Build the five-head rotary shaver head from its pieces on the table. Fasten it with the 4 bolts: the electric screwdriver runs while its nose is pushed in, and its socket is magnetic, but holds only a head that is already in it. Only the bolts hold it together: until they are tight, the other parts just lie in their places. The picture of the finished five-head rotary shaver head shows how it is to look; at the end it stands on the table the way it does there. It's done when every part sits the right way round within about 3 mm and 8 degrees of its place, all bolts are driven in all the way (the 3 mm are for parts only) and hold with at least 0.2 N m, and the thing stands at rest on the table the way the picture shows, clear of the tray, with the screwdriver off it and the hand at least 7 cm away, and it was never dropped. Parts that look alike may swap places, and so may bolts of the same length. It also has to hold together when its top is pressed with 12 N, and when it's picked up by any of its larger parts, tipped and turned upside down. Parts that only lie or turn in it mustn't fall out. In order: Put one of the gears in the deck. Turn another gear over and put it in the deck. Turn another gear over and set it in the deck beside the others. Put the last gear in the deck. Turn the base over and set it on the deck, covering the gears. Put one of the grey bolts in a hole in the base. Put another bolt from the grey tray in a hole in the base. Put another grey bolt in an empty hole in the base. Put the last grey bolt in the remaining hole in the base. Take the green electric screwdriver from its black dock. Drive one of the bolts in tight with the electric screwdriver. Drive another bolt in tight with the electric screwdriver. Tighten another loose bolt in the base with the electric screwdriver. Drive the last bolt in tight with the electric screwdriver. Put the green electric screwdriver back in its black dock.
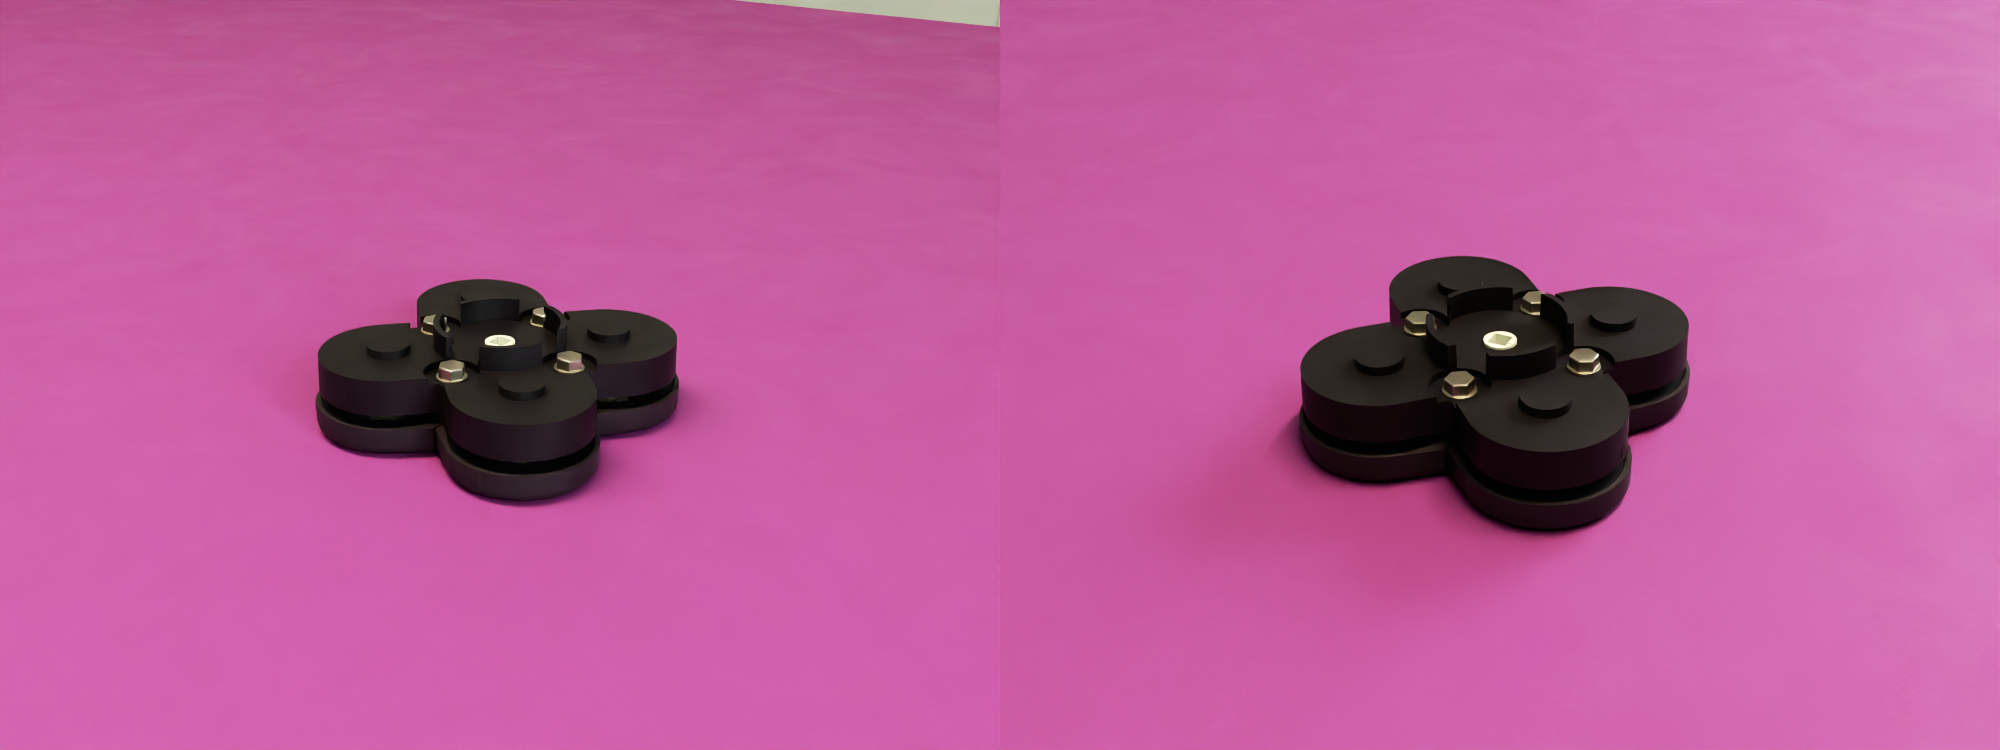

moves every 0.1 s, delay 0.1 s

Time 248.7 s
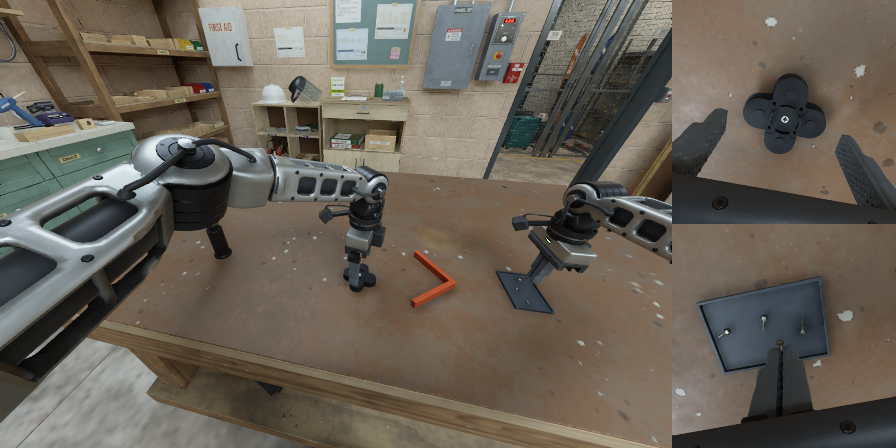C535 R615606339500600500515500599002e613547267 L512602345500600499537501593096e456528304

hold
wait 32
R498500500 L500500499500501500496
R490500498498498502500 L499498498501505499500
R480499497496495504500 L498496495502511498492
R466496495494492508500 L497493492503519497500
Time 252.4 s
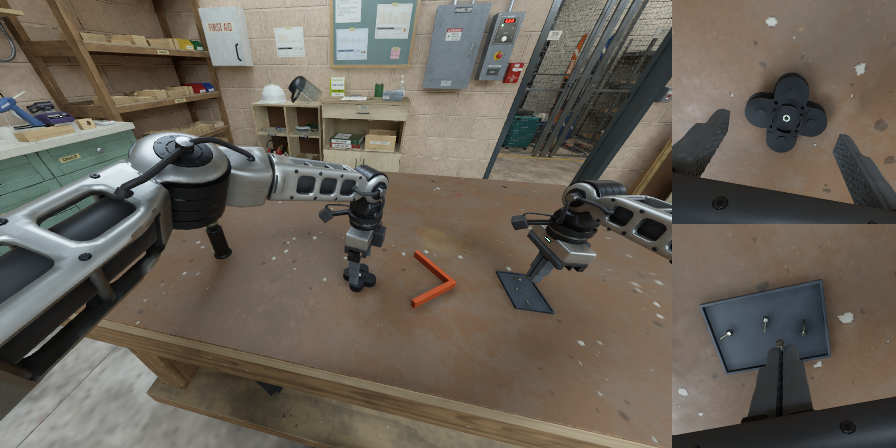C535 R612606339498600498513502599002e612547268 L511602344501600500542500591084e453527305

R455495493492490511500 L496490488504525497491
R448495491491489513500 L495489487506529496500
R446495490491489514500e491501511 L495489487506530496490
R445494490492488514500 L495489486506531497500e478488497
R446492491493488515500 L495488486507531498491
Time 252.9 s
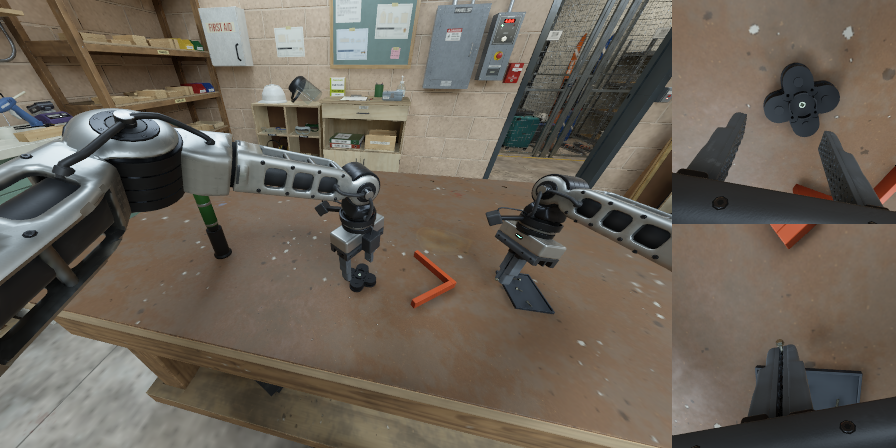C535 R587602334479596482492517598002e608547274 L509596338509599507579489560065e441520304

R446492491493489516500 L495487486508530498500
R446493491493489516500 L495487487509530499491
R446493491494489516500 L494487487509530500500
R446494491494490517500 L495487487509530500490
R446494492495490517500 L495488487510530500500
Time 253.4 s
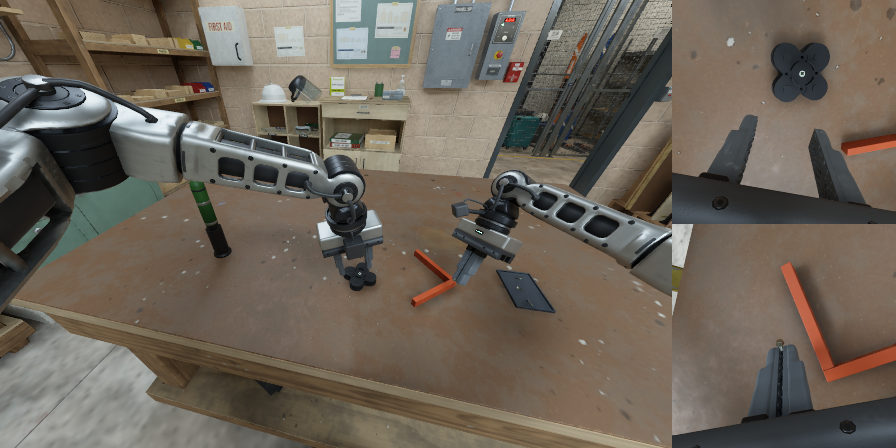C535 R558598329459584464466522591002e600552280 L507588331517597516598482505037e430514302

R447493492495491517500 L495489487511530501491
R447492491496491518500 L495488486511530501500e483491493
R446492490496492518500 L495488485511529502491
R445492491497492518500 L494489485512529502500
R446492492497493519500 L495490487512527502495
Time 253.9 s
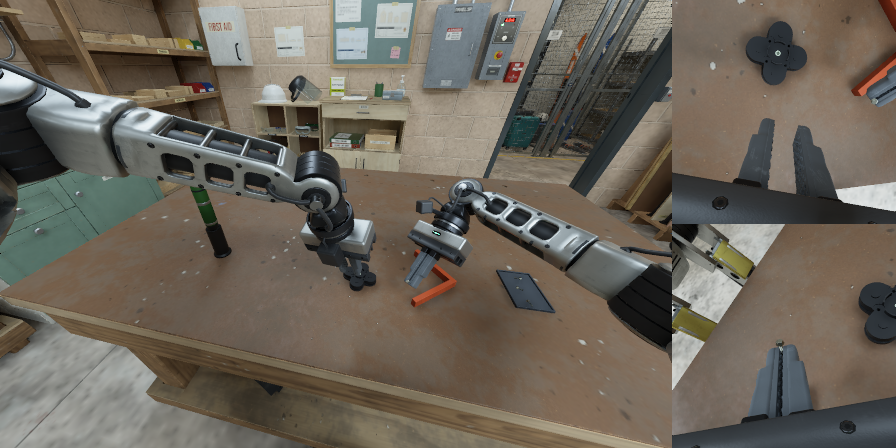C535 R529594324442564449445515582002e588559286 L504582323526594524586489450019e420511298

R449492493497494519500 L498495491510522502500
R454493493498495516500 L500502495508517502500
R465494495499496512500 L502506498504510501500
R477496497499498508500 L502506501
R489498499499499504500 L502504501
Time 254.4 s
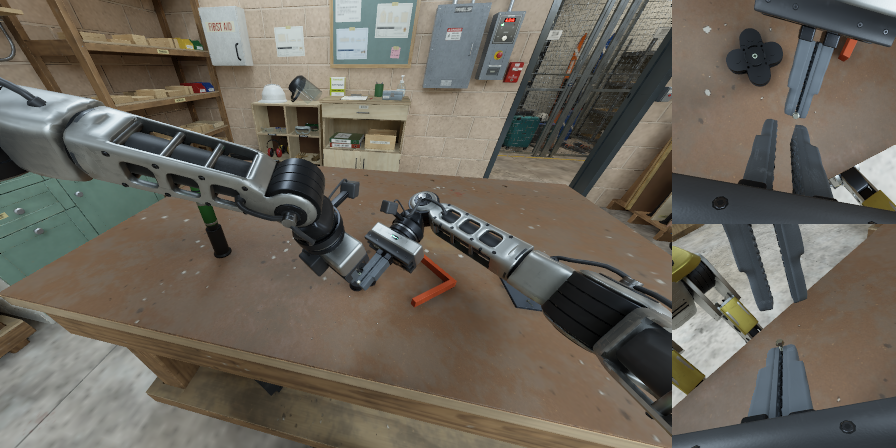C535 R506590321433544441434501576002e576565289 L504582320532591528566500425014e417511297

L501502501500500501500
hold
L500500500
hold
hold
hold
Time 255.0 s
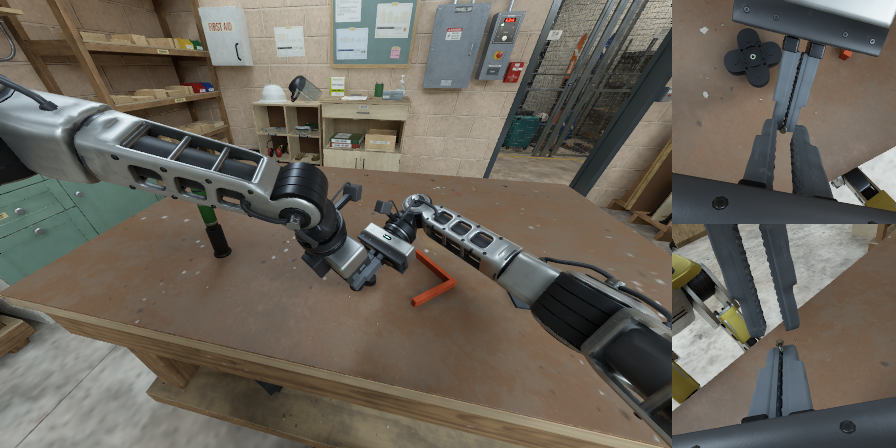C535 R505590320432542440434500575002e575565289 L504582320531591528566500425014e418511298

hold
L500501501
L501503501
L502506502
L503509502
L503509503
L503507503
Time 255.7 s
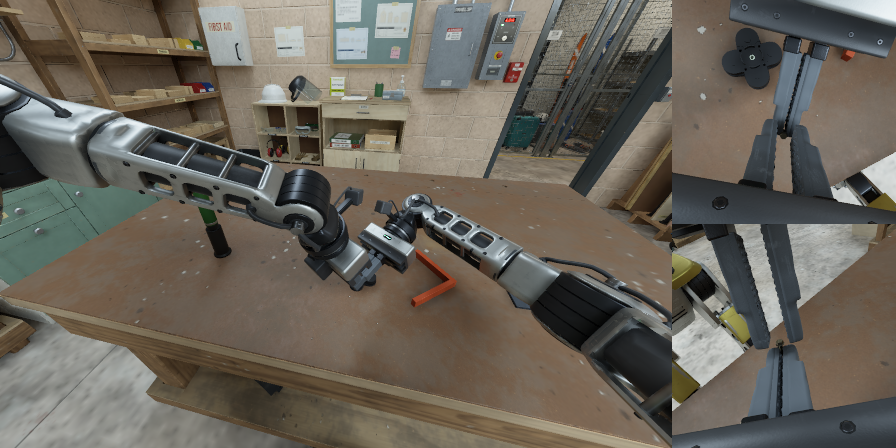C535 R505590320432542440434500575002e575565289 L505586321531591528566500425014e419513299

L502505502
L501504501
L501503501
L501502501
R500499499500500501500
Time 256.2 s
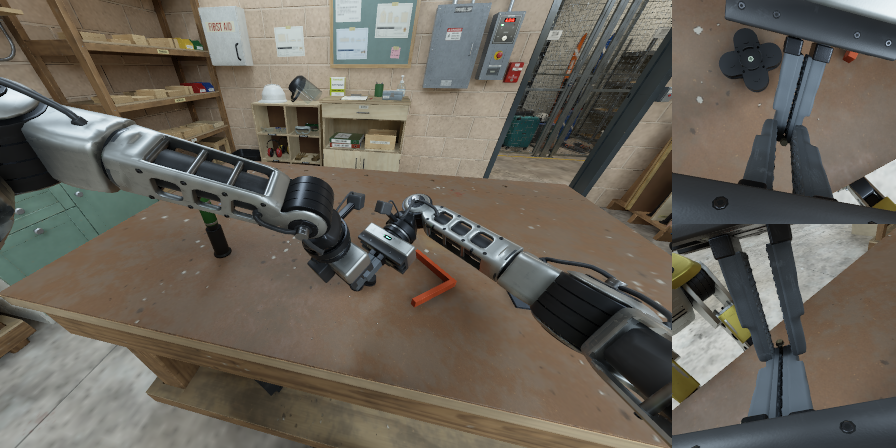C535 R505590321432543440434500575002e575565289 L506587322531591528566500425014e420514299

R499499499
hold
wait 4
L500500500
L499497500
L498496499
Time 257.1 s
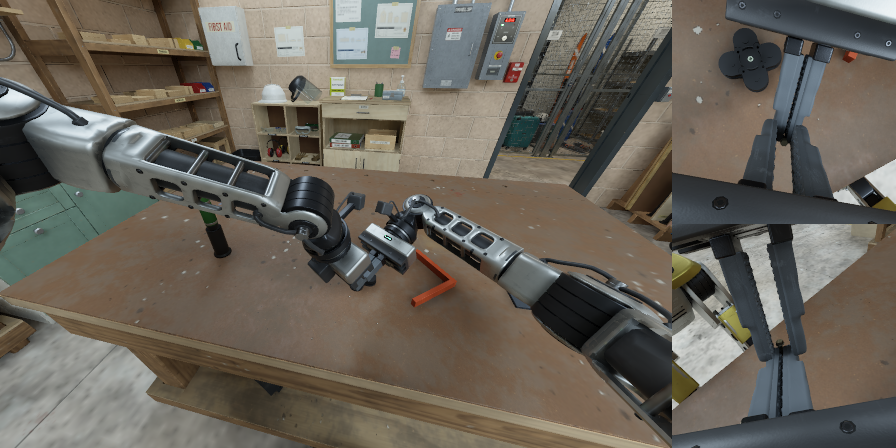C535 R505590320432542440434500575002e575565289 L505587322531591528566500425014e420514299

Le499495498
hold
hold
hold
L500500500501500500486
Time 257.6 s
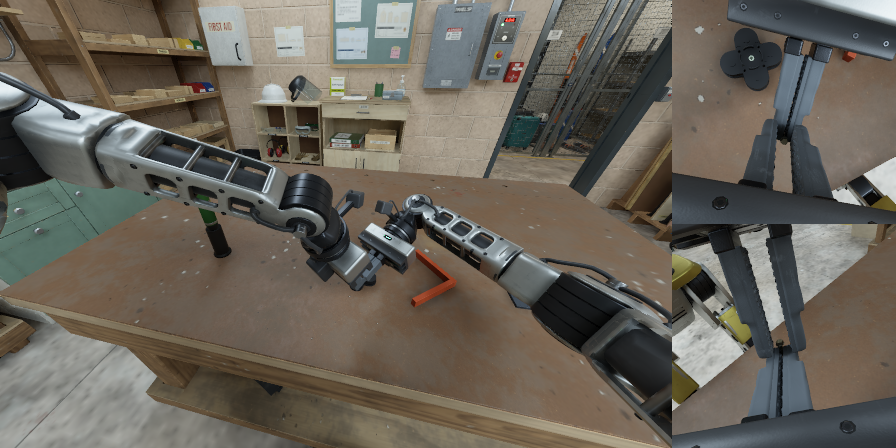C535 R505590320432542440434500575002e575565289 L505586321531591528566500425014e420513299

hold
L499500501500500500500
hold
hold
hold
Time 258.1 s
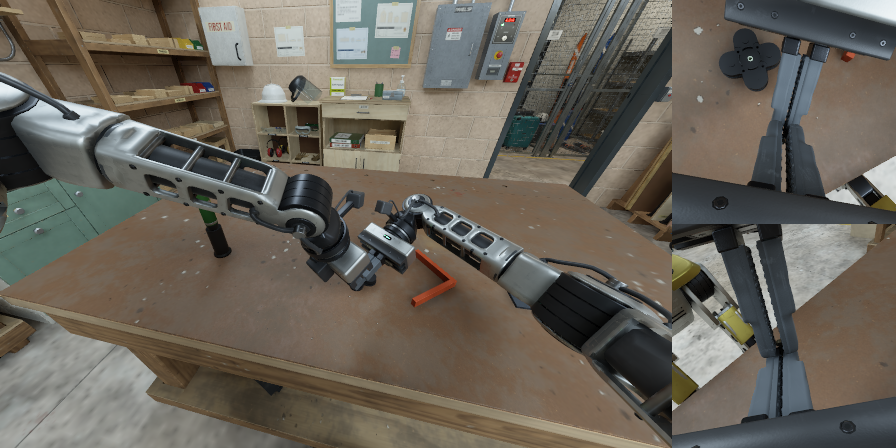C535 R504590320431542441434500575002e575565289 L505586321532591528565500424006e420513299

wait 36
R501500500500500500515
R501500500500500500510
hold
hold
R501500500 L500499500
R504500503 L500498500499498500500
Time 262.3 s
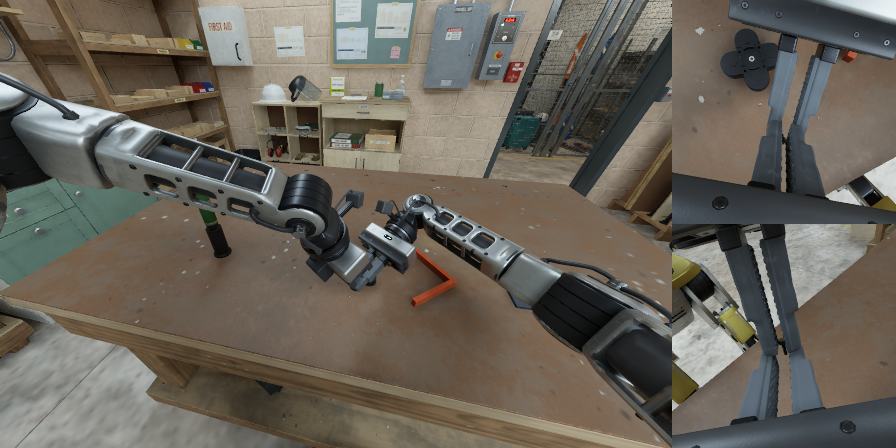C535 R505590320431542441434500575012e576565289 L505586322531591528566501425006e420513299

R509500507500500499500 L499497502497496500500
R518500512500501497500 L500498506494492499500
R528502513500502493505 L500502511490486499500
R538504511499505488500 L502507517487481500500
R544505508499507483500 L503511521485478501500
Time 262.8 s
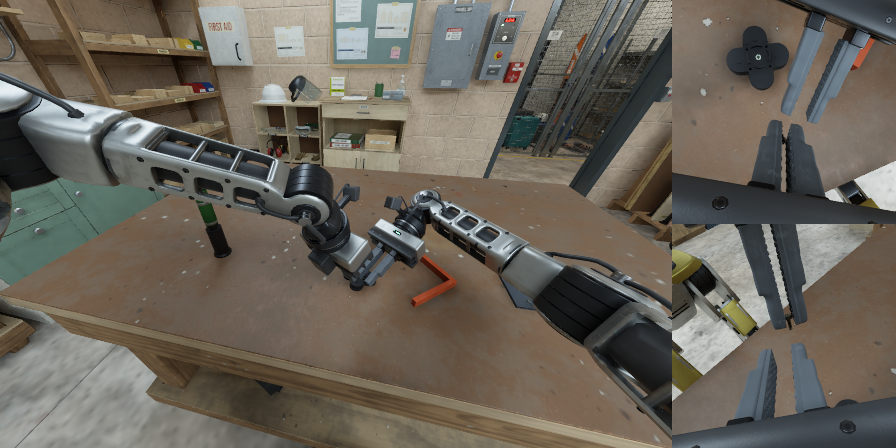C535 R514591325433547442436505577017e578561290 L505586325528593522577492437006e422515300

R548505506500509479500 L504513522485476501500
R550506504500511477500 L504513522486476501500
R552505504500512477500 L505513522486476502500
R553506504500513478500 L505512522487475504500
R553506504501514478500e527483486 L505512522487475505500
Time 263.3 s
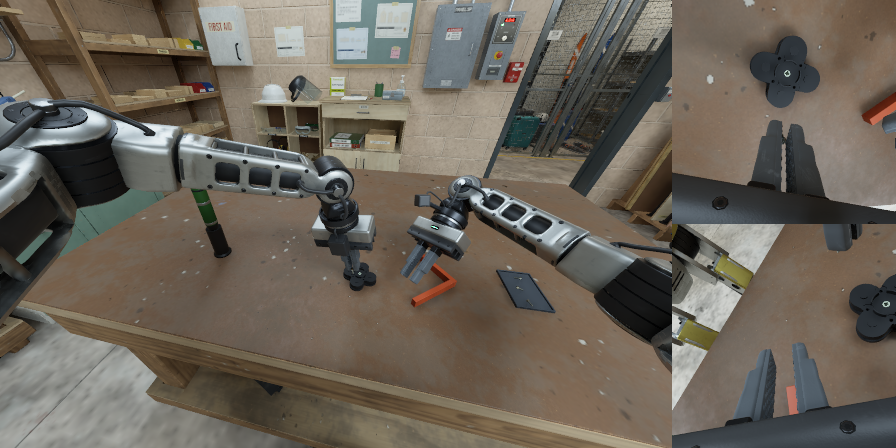C535 R540593328446570454459526587017e593554284 L507593337519598506596483479006e434522304

R553507504502515479504 L504512522488475505500
R553506505503515480500 L503511522488475506500
R553505505504516480500 L503511522489476507500
R553505506504517481500 L503512519491479506500
R553505506505517482500 L501512515494483505500
